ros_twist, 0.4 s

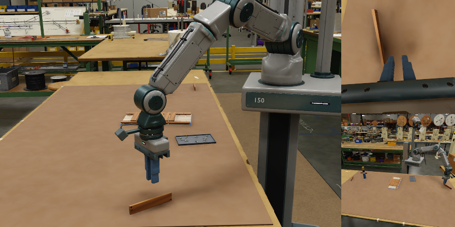R 591 -320 66, 0 0 -100, -63 -78 0, 15. Base. Camera 1535 27 547, -92 -28 -28, -29 96 -2

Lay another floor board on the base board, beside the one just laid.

twist: {linear: {x: 0.101, y: 0.023, z: -0.002}, angular: {x: 0.00, y: -0.01, z: -0.04}}
gripper: {position: 0.015}
cmd_vel: {linear: {x: 0.000, y: 0.000}, angular: {z: 0.000}}
